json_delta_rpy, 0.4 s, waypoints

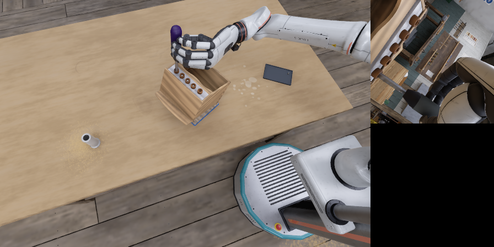R 639 568 334, 51 86 -2, -86 51 -5, 30, tips 21 36 176, 30 88 178, 6 87 177, -18 87 173, -39 85 155. Base. Camera 198 706 838, 32 -14 -94, -32 -95 3

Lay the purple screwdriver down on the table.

{"arm": {"position": {"x": -0.6, "y": -0.4, "z": -4.5}, "rotation": {"roll": -0.3, "pitch": 0.1, "yaw": 0.0}, "grip": 0.11, "thumb": {"thumb_x": 1.5, "thumb_y": 29.2, "thumb_z": -8.4}, "index": {"index_x": -0.4, "index_y": -13.9, "index_z": -4.6}, "middle": {"middle_x": 0.5, "middle_y": -9.6, "middle_z": -4.0}, "ring": {"ring_x": 0.3, "ring_y": -2.9, "ring_z": -1.0}}}
